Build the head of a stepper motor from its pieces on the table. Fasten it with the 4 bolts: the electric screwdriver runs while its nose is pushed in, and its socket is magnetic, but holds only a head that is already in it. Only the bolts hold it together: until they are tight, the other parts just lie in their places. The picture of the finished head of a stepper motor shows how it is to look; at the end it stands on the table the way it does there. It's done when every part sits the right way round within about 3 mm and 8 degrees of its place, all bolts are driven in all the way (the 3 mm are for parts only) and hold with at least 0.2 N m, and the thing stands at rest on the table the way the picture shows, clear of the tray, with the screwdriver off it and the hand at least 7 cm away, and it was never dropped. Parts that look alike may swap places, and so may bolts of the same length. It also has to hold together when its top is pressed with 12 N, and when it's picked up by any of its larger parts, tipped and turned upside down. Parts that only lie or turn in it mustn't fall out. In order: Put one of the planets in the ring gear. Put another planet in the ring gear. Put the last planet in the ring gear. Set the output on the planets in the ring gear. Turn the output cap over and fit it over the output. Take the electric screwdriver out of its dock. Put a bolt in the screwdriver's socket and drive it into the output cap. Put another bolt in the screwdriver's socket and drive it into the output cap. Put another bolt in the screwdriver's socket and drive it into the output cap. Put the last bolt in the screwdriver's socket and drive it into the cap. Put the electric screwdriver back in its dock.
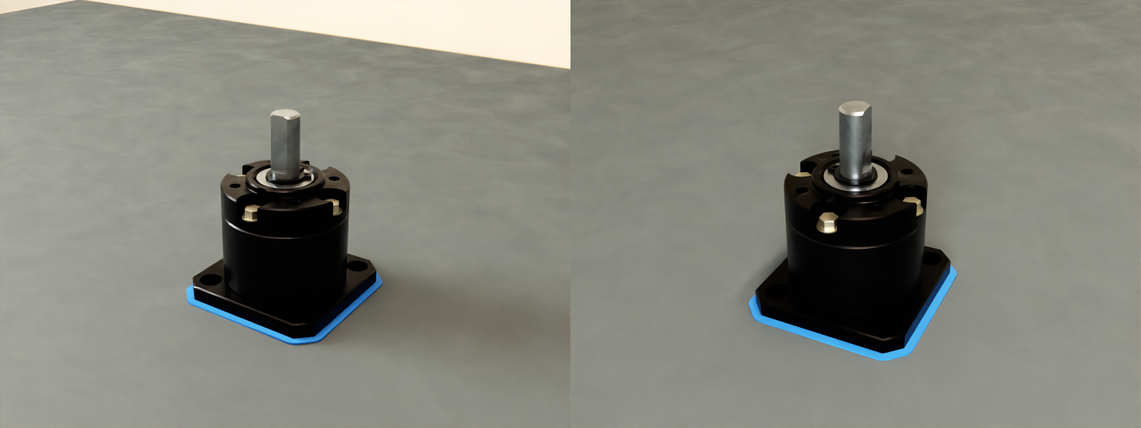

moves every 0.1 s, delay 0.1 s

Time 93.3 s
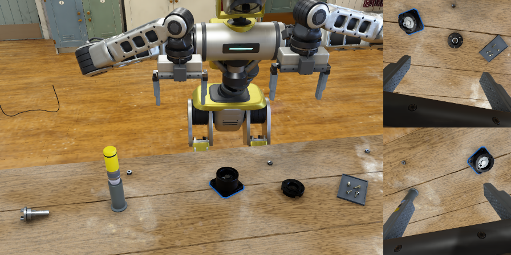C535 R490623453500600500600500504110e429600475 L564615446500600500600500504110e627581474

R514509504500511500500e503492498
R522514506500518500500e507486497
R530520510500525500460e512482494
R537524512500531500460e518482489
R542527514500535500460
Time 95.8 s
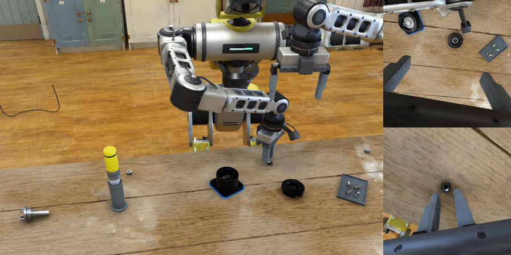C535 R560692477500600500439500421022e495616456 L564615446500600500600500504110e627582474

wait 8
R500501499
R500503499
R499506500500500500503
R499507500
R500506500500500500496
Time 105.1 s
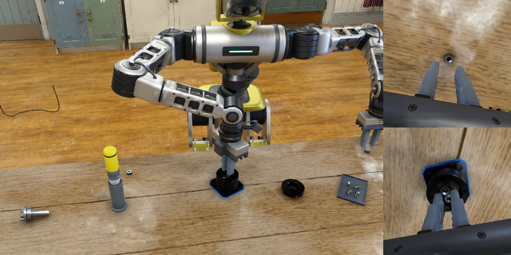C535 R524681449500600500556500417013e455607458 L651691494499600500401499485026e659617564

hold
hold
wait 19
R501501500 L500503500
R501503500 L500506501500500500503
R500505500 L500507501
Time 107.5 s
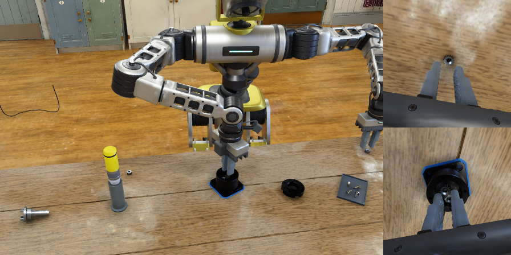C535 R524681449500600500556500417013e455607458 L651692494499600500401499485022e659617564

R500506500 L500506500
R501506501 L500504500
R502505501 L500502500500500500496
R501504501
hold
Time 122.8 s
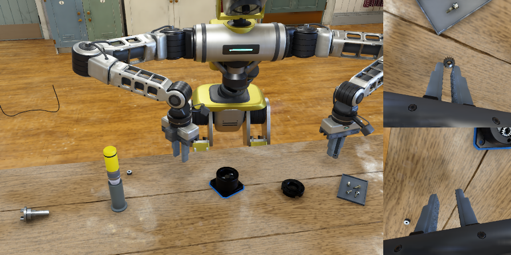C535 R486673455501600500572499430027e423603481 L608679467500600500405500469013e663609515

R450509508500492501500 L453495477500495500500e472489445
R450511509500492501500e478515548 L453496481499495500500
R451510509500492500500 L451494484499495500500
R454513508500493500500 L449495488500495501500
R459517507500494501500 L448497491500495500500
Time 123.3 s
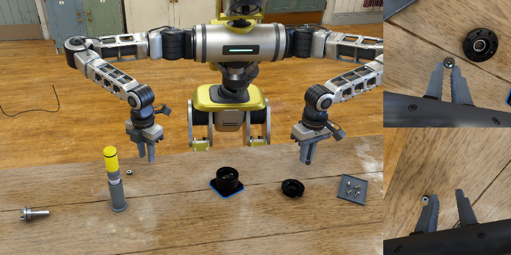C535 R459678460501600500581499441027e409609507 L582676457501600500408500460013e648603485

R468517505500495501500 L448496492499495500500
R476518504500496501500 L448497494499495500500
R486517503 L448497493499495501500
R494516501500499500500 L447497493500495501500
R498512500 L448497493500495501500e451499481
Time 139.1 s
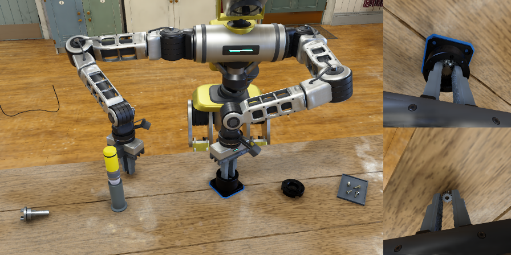C535 R446692462500600500585500447016e406612518 L525685449501600499418500443017e593610458

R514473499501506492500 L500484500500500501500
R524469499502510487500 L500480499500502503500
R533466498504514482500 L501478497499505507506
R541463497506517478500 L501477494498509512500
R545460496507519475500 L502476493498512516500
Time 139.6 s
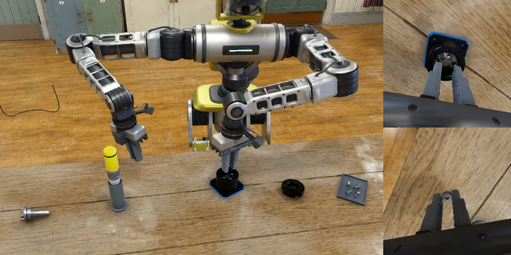C535 R456677462519598502574487435016e406611520 L525676448495600498416495445024e597606459

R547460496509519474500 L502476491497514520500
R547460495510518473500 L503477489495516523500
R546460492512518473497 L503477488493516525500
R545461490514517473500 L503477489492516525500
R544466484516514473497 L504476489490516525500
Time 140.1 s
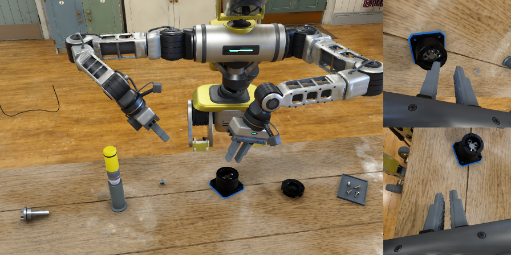C535 R480656459562578503538474411004e406610518 L526663443458591496414459470023e618609464

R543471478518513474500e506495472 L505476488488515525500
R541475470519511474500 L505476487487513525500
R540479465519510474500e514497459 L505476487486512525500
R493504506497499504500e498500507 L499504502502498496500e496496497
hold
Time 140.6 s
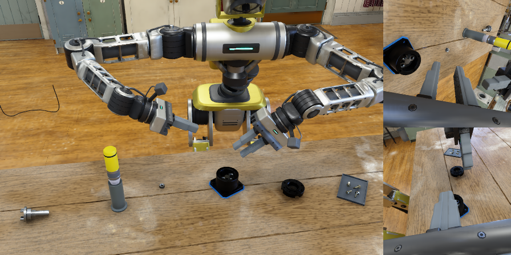C535 R503640447592539506508496400000e411608502 L529650436421561495439421504023e635621474

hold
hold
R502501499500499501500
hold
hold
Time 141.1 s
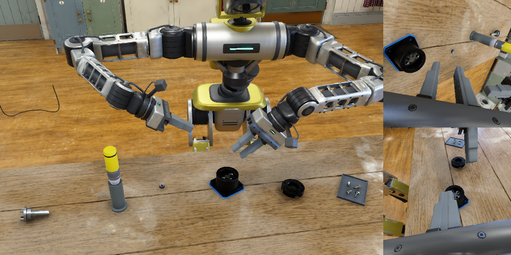C535 R497643452586551505513488402000e409608508 L528654438430571495429429495023e632617471

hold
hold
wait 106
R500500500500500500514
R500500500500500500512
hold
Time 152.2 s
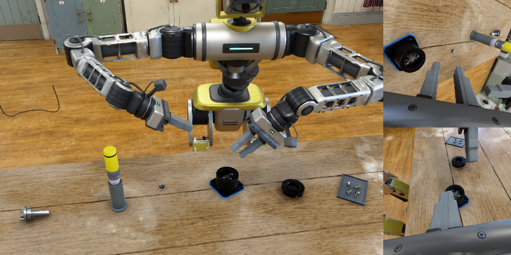C535 R497644452586552505514487402008e408608508 L528654438430571495429430495023e632617471

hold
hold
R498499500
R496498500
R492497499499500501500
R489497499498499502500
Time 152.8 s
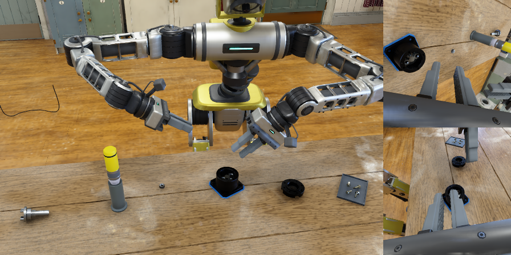C535 R496643452586552505514487402012e408608509 L528654438430571495429430495023e632617471

R487501499496497505500
R485508499493495509510
R485518499489491514500
R486527499486488518500
R488533498485485522500
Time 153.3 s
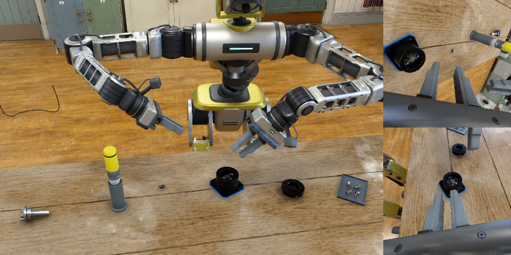C535 R489646452578563505523479405012e408608510 L528654438430571495429430495023e632617471

R488536498485483524500
R487537498485482524500
R487537500487481524500
R487536500489479524500e508497479
R487535499491479524500
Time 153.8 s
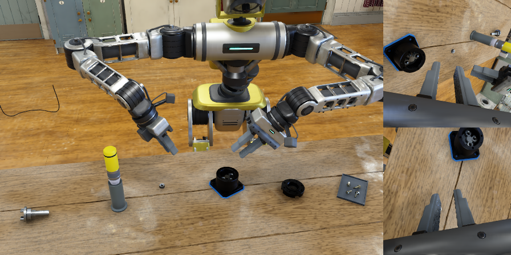C535 R483663451547588504557472423022e410608502 L528654438430571495429430495023e632617471

R487534498493480522500
R488533498495482520500
R491530498496486516500e511503480
R494528499497490511500
R496523499499495506500
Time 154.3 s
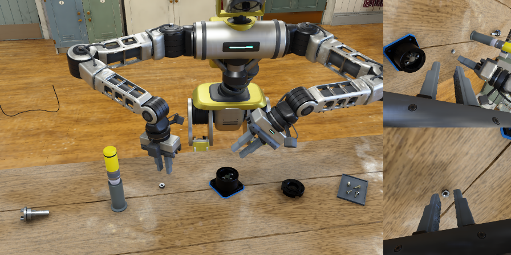C535 R476683450506600501589495455022e416609490 L528654438430571495429430495023e632616471

R498518500500498503500
R499512500
R500507501
R500503500
hold
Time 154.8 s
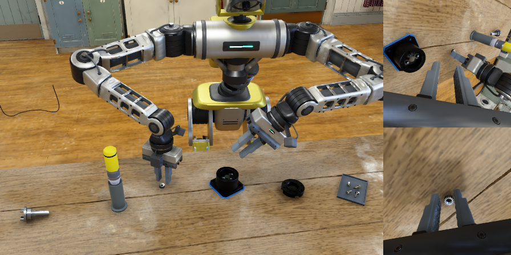C535 R475692450500600500591500459022e418612487 L528654438430571495429430495023e632616471

hold
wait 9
R500502500
R500505500500500500503
R500506500
R500506500500500500496
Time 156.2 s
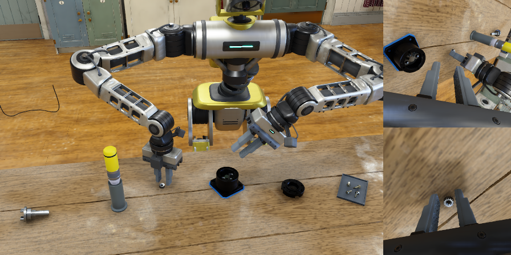C535 R475693450500600500591500459025e419612487 L528654438430571495429430495023e632616471

R500504500
hold
R500500500
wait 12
R500500500500500500494
hold
hold
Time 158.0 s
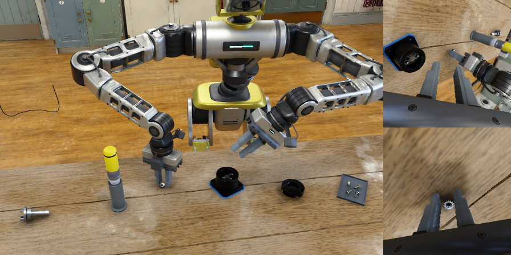C535 R475694450500600500591500459020e419613487 L528654438430571495429430495023e632616471

R500500500500500500495
hold
R500500500500500500495
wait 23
R500498500 L503497500
R500495500 L506493501
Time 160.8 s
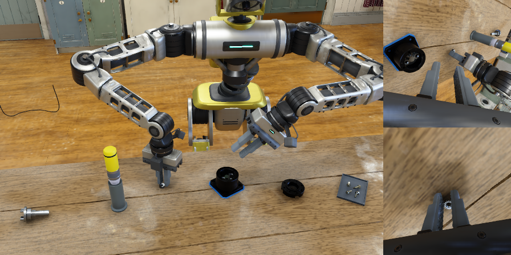C535 R475694450500600500591500459013e419613487 L528654438430571495429430495023e632616471

R501490500 L513486501
R502486500500502500500 L519480501
R506483500500508500500 L525473501
R510481500500515500500 L529469502
R518481500500523500500 L529471502
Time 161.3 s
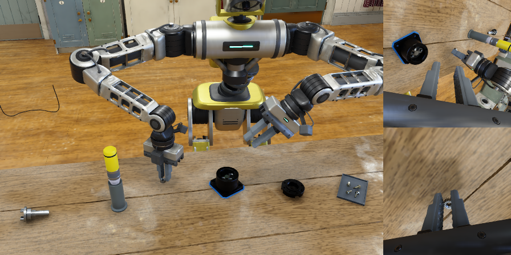C535 R477688450500600499588500452013e418611487 L538643439430571495429429495023e638613475

R525482499501531500500 L525476502
R530484499501538500500 L518484502
R533485499500543500500e520495476 L511490501
R535487500500545500500 L505495500
R536488499500545500500
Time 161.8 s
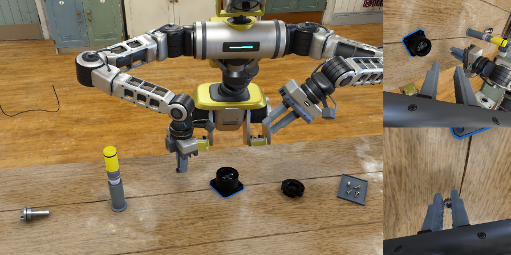C535 R489679449500600500548500412013e425609478 L548634440430571495429430495023e645609481

R537490499500545500500
R537492499500545500500
R537494499500546500500
R536496498500545499500
R533499499500541499500
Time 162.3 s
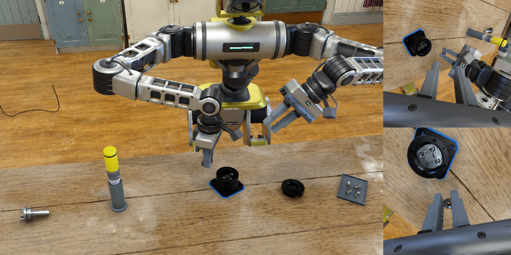C535 R511674449499600501459501409013e440609466 L548633440430571495429430495023e645609481

R530502500500536500500e526501487
R523506500500528500500
R516511500499520500500
R508514500500511500500
R503512500500505500500
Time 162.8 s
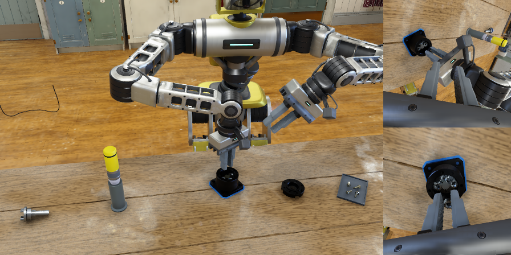C535 R523677450500600501419500442013e453611460 L548634440430571495429430495023e645608482

R500510500
R500507500
R500503500
R500501500
hold
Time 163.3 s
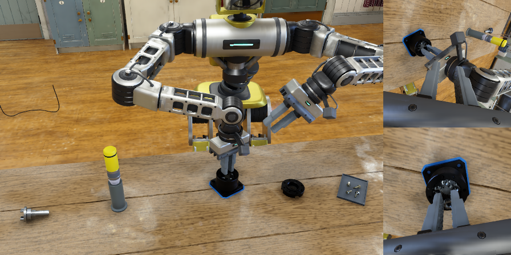C535 R524681449500600501417501444013e454614459 L548634440430571495429430495023e645608482

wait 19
R500501500
R500502500
R500504500
R500506501
R500506501
R500505501
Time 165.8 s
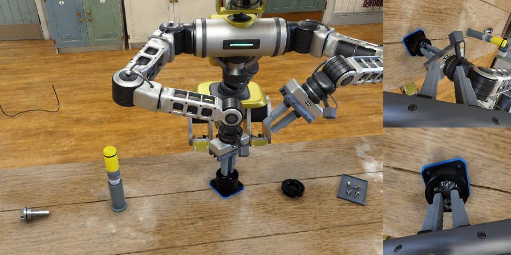C535 R524682449500600501417501444013e454615459 L548634440430571495429430495023e645608482

R500504501
R500503501
R500502501
R500502500
hold
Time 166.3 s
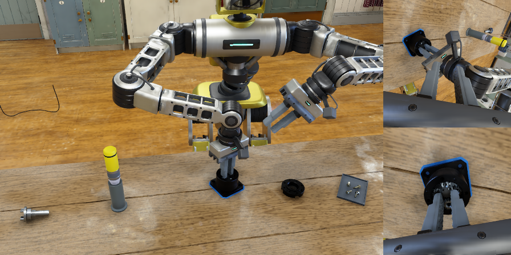C535 R524685450500600501417500444013e454616460 L548634440430571495429430495023e645608482

hold
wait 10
R499501500
hold
hold
R499501500
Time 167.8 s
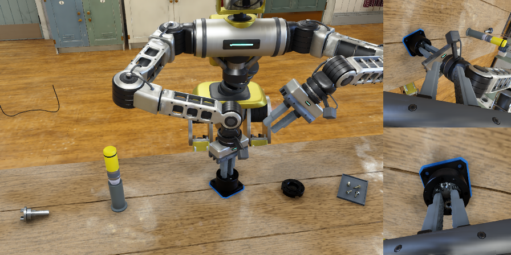C535 R523685450500600501417501444013e454616460 L548634440430571495429430495023e645608482

hold
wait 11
R500501500
R501502500
hold
R501500500500500500515
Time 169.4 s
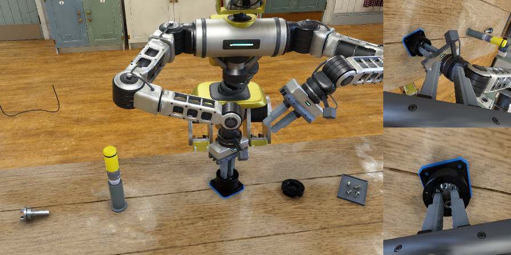C535 R524686450500600501417500444013e454616460 L548634440430571495429430495023e645608482

R501500500500500500504
hold
hold
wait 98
R500499500
R500498500
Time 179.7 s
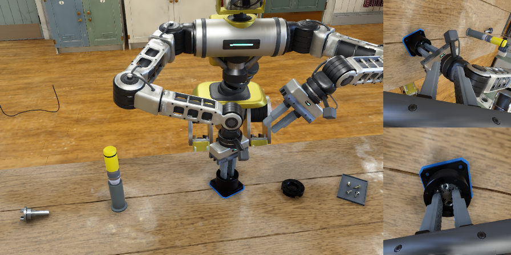C535 R524686450500600501417500444017e454616459 L548634440430571495429430495023e645608482

R500495500
R500492500
R499487500
R497483500
R491481501500498500500
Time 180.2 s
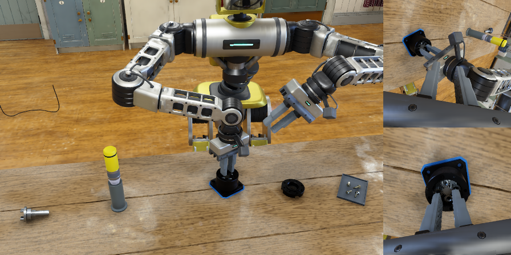C535 R523681450500600501417500444017e454615459 L548634440430571495429430495023e645608482

R484479502500496501531
R473478503500493501500
R465479504500491501500
R457481505500490502500
R452482506500489503500
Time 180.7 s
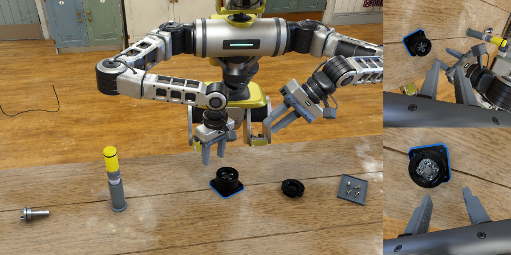C535 R510670451499600500424499435048e443608464 L548634440430571495429430495023e645608482

R449483506500488503500
R448483506500488502500
R448483506500488502500e464490539
R449482506500488503500 Le500500500
R450483506500488503500e473494542
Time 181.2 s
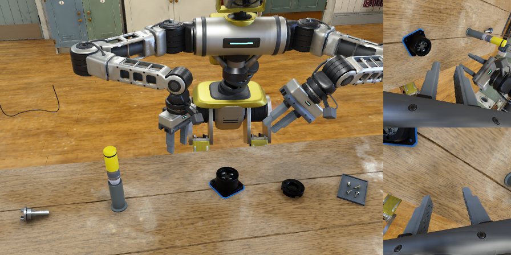C535 R483660454495600499440496420048e422603482 L548633440430571495429429495023e645607482

R450483506501488503500
R450480505501488503500
R450481505500488503500
R450483504500488503500
R450484504501488503500
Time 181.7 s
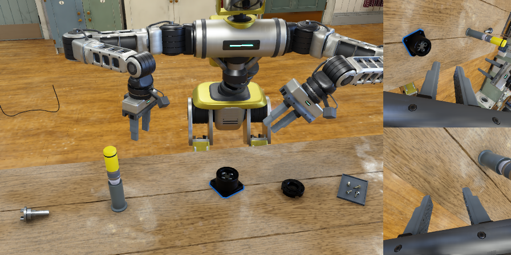C535 R456651457491600497460494409048e409602505 L548633440430571495429429495023e645608482

R452488500501488503500
R454494495501488503500
R456503488501488503500
R458510482501488503500
R460517476501488503500
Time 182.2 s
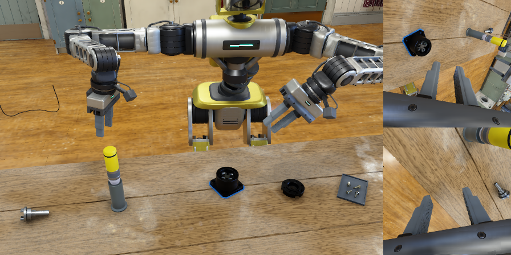C535 R431648454487599496481494402048e406605519 L548634440430571495429430495023e645608482

R463522472501488503500
R465525469501488504500
R465526468501488504500e504497480
R465526467501488503500
R465526467500488503500
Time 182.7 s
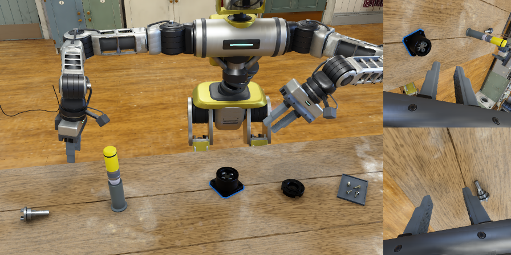C535 R411660439483598496503496400048e407605513 L548633440430571495429430495023e645608482

R465526467500488503500
R466525466501488503500
R468526469501489503500
R471526473500490503500
R476525478500492503500
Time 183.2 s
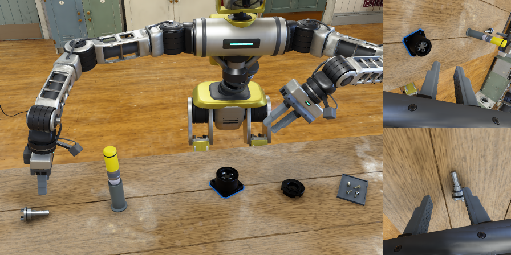C535 R393674422479598494524499403048e412607498 L548634440430571495429430495023e645608482

R482524483500494502500
R488521489
R494517494
R497512497500499501500
R499508498
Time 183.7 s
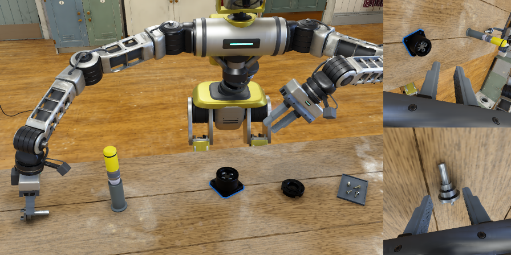C535 R385684416478597493531500405048e419613487 L548633440430571495429430495023e645608482

R500504499
hold
hold
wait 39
R500502500
R498508500
